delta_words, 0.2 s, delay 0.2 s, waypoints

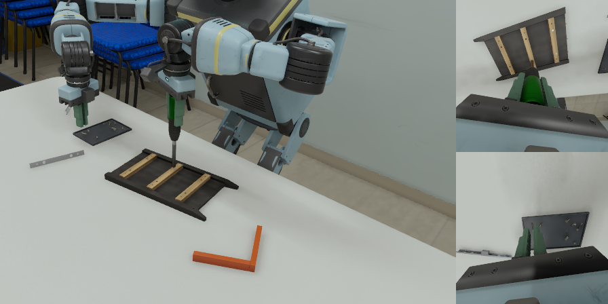R -381 657 1258, 0 100 1, 51 -1 86, 8. L -91 530 1071, 0 100 0, -52 0 85, 31. Base. Camera 1461, 4 50 87, 100 -8 0

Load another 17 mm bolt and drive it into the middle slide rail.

R left 1 down 5 away 1 tipaway 0 open 1 L down 3 tipaway 0 close 31
